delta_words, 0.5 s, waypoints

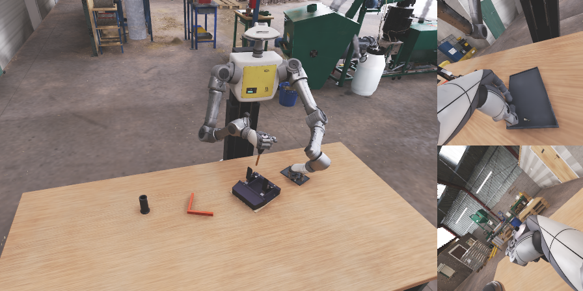R 315 788 1144, 99 6 -9, -9 -4 -99, 0, tips 22 61 116, 21 37 77, 6 37 77, -10 33 71. L 489 1119 1240, 4 100 7, 88 0 -48, 1, tips 18 -38 122, 19 -64 124, 7 -47 80, -11 -43 71. Base. Camera 1892, 2 58 81, 100 -4 0

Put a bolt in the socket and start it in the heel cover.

R right 0 tipaway 0t502508496i500512485m500508483r500510485 L down 8 near 1 tipaway 0 close 1t500500501i499500500m500500500r500500500 B500500500
